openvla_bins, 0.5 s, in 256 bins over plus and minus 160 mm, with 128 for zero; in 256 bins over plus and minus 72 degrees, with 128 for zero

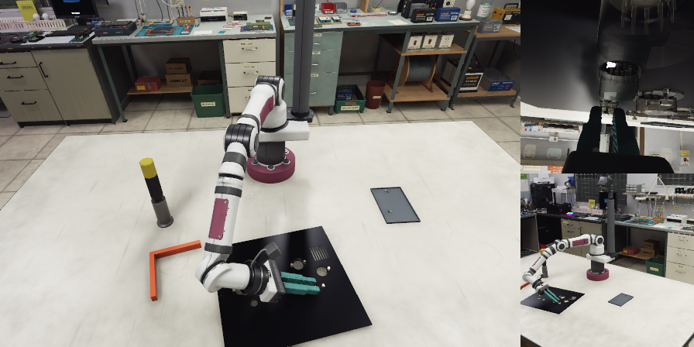R 118 258 721, 85 26 45, -22 -60 77, 11. Camera 675, -3 -78 -62

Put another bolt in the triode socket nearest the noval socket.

127 120 122 128 128 128 35
